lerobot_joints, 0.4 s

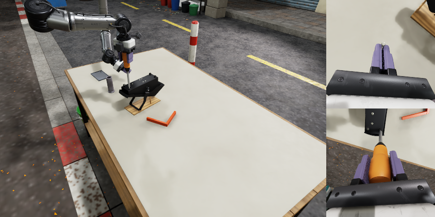R joints 59 40 -77 90 67 -83 -41, 536 -222 353, -1 0 -100, 100 1 -1, 37. L joints -11 5 -46 76 -68 -55 97, 314 67 99, 79 21 -57, 26 -97 0, 2. Torso joints 635. Base. Camera 1166 -1004 788, -37 70 -61, 88 47 0
{"right_j1.pos": 59.0, "right_j2.pos": 39.5, "right_j3.pos": -77.2, "right_j4.pos": 90.4, "right_j5.pos": 66.7, "right_j6.pos": -82.7, "right_j7.pos": -41.1, "right_grip.pos": 39, "left_j1.pos": -10.7, "left_j2.pos": 5.0, "left_j3.pos": -46.4, "left_j4.pos": 76.5, "left_j5.pos": -67.7, "left_j6.pos": -55.4, "left_j7.pos": 97.3, "left_grip.pos": 2, "t1.pos": 635.4, "forward.pos": 0.0, "left.pos": 0.0, "turn_left.pos": 0.0}

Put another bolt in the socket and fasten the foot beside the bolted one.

{"right_j1.pos": 58.7, "right_j2.pos": 39.5, "right_j3.pos": -77.3, "right_j4.pos": 90.2, "right_j5.pos": 66.5, "right_j6.pos": -82.4, "right_j7.pos": -41.2, "right_grip.pos": 0, "left_j1.pos": -10.6, "left_j2.pos": 4.9, "left_j3.pos": -46.6, "left_j4.pos": 76.1, "left_j5.pos": -68.4, "left_j6.pos": -55.6, "left_j7.pos": 97.9, "left_grip.pos": 0, "t1.pos": 635.5, "forward.pos": 0.0, "left.pos": 0.0, "turn_left.pos": 0.0}
